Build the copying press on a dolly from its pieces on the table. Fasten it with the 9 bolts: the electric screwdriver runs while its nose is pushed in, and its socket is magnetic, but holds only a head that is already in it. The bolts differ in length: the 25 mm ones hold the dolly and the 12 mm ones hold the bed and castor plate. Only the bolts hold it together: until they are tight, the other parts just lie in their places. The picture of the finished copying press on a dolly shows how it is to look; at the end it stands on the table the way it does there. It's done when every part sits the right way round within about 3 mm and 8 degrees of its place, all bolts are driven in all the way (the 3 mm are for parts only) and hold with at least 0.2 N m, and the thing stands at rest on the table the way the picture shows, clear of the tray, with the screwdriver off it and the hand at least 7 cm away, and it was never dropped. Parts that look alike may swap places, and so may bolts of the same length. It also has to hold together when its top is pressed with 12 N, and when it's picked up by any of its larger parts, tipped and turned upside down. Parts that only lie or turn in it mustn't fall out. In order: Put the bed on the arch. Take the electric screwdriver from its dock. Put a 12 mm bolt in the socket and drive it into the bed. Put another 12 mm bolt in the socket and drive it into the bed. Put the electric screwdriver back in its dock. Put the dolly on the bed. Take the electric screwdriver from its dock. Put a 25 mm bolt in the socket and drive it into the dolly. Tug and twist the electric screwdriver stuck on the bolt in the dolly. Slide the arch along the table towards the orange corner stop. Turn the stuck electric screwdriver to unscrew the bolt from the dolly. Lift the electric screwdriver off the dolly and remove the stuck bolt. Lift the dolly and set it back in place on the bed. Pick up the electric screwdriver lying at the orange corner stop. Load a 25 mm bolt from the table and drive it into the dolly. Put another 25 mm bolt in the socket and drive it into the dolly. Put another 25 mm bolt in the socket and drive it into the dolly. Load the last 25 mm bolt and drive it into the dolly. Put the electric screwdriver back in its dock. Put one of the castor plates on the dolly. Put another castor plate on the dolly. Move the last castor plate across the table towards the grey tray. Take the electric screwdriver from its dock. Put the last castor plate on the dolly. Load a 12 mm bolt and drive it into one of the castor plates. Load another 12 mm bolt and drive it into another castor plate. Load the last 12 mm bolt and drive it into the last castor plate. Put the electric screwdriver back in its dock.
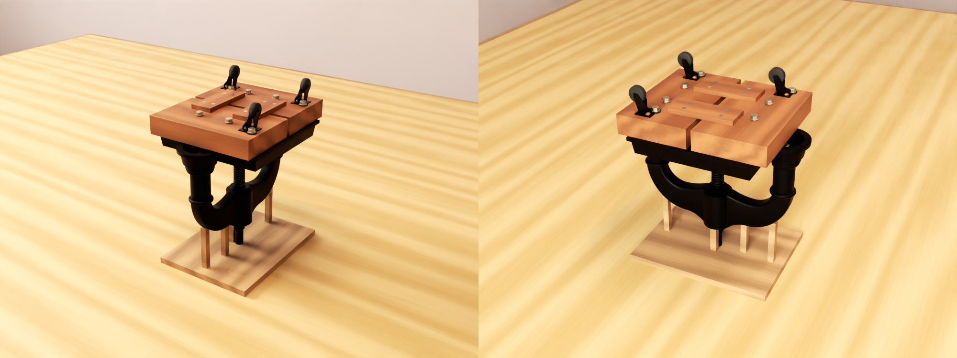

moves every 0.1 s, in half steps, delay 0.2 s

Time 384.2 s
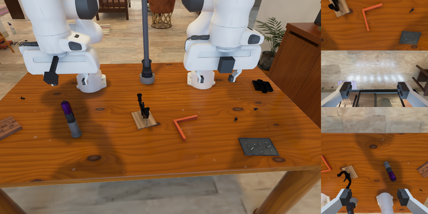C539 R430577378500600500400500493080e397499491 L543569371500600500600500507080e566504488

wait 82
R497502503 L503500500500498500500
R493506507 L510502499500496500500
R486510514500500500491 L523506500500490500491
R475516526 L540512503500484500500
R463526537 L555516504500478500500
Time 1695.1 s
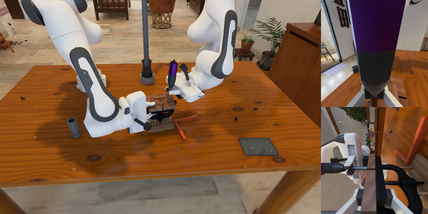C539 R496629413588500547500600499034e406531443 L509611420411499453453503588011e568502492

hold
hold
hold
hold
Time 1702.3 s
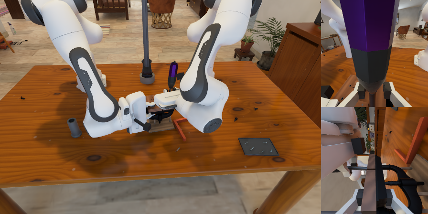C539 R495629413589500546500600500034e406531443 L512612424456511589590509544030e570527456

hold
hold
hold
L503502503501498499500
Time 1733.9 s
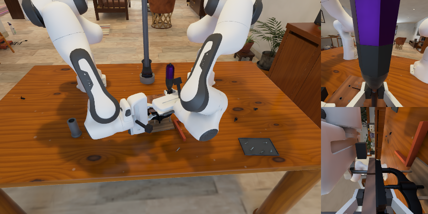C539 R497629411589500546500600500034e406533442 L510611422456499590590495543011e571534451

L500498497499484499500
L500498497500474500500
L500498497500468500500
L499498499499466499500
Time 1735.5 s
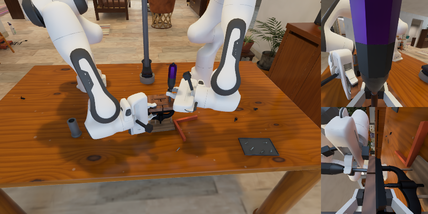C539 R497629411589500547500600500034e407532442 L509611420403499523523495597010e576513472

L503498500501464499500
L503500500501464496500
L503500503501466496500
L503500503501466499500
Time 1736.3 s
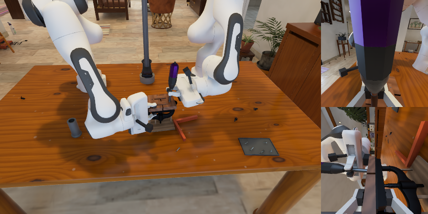C539 R497629411589500546500600500034e407532442 L510611419404498471471495596010e572505485

L503502506501482499500
L503502506501488499500
hold
hold
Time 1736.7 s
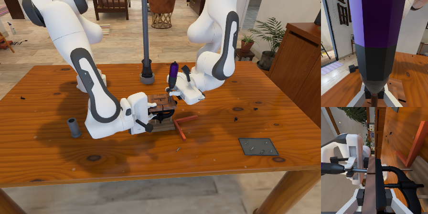C539 R497629411589500546500600500033e407532442 L510611419412498453453495588010e569503490

hold
hold
hold
hold
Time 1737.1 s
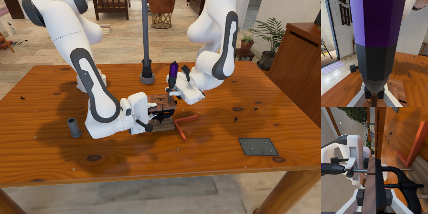C539 R497629411588500547500600500034e407532442 L510611419412498452452495588010e569503491

hold
hold
hold
hold
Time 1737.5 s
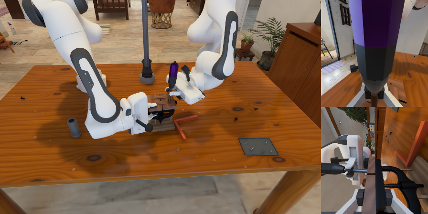C539 R497629411589500546500600500033e407532442 L510611419412498453453495588010e569503491

hold
hold
hold
hold
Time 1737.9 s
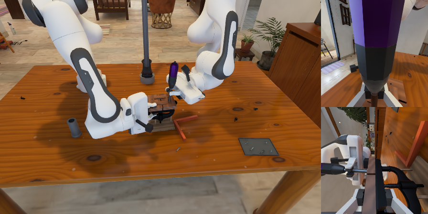C539 R497629411589500546500600500033e407532442 L510611419412498453453495588010e569503491

hold
hold
hold
hold
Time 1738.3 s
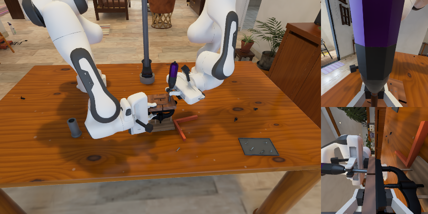C539 R497629411589500547500600500034e407532442 L510611419412498452452495588010e569503490

L501502504501500499500
hold
hold
hold
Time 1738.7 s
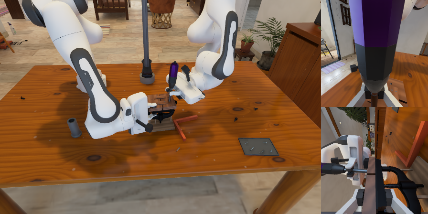C539 R497629411589500547500600500034e407532442 L510611419412498452452495588010e569503491

hold
hold
hold
hold
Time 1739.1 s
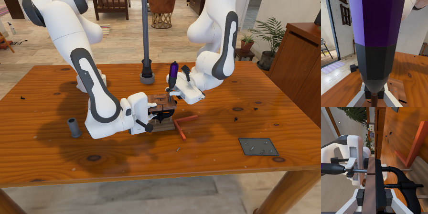C539 R497629411589500547500600500034e407532442 L510611419412499453453495588010e569503491

hold
hold
hold
hold
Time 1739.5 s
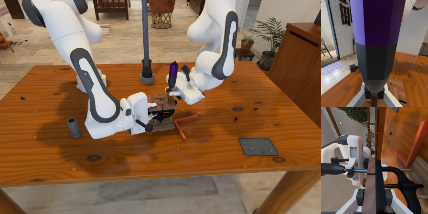C539 R497629411589500547500600500034e407532442 L510611419412499452452495588010e569503491

hold
hold
hold
hold
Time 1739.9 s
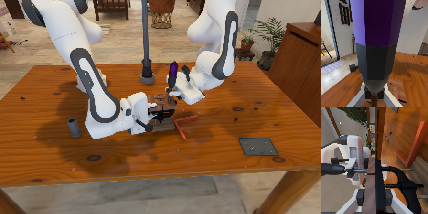C539 R497629411589500546500600500033e407532442 L510611419412499453453495588010e569503491

hold
hold
hold
hold
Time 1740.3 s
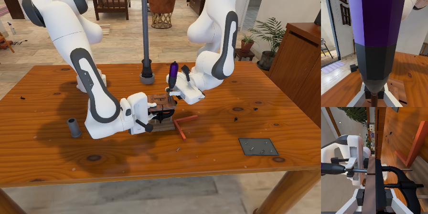C539 R497629411589500546500600500034e407532442 L510611419412499453453495588010e569503491

hold
hold
hold
hold
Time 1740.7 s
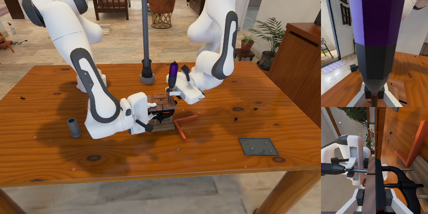C539 R497629411588500547500600500034e407532442 L510611419412499452452495588010e569503491

hold
hold
hold
hold
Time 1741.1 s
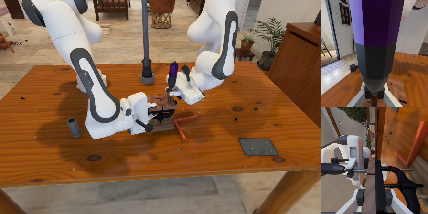C539 R497629411589500546500600500034e407532442 L510611419412499453453495588010e569503491

hold
hold
hold
hold
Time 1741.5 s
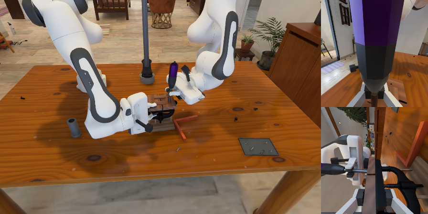C539 R497629411589500546500600500034e407532442 L510611419412498452452495588010e569503490

R499500499500502500515 L501500504501504499519
R499500499500500500510
L501500504
hold
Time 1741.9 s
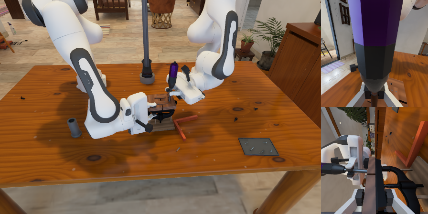C539 R497629411589500546500600500043e406532442 L510611419412499453453495588019e569503491

L500500500
hold
hold
hold
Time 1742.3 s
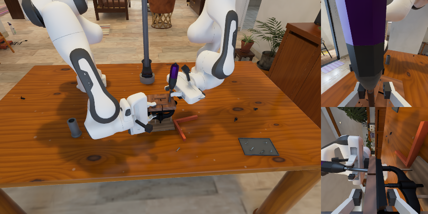C539 R497629411589500546500600500044e406532442 L510611419412500453453494588029e569502491

hold
R499500501 L500500500500510500500
R496500504 L499500501499522501500
R494500506 L501498501496536501500
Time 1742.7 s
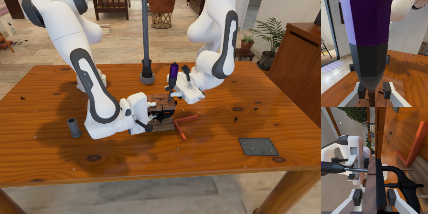C539 R497629411589500546500600500044e406532442 L510611419411500454454495589029e569502491

R493500504 L500498503496546501500
L501500504496552501500
R499502501500500500460 L500502506496554501500
R501502501500500500460 L503500503494554500500
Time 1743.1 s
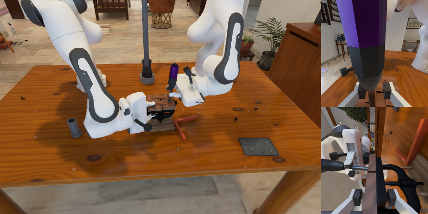C539 R496629412589500546500600500044e406532442 L510611420401498486486497599029e574506482

R500500500500500500460 L501500504494556500500
L501500504496554501500
L501502504496554501500e515538448
L503500503496554501500
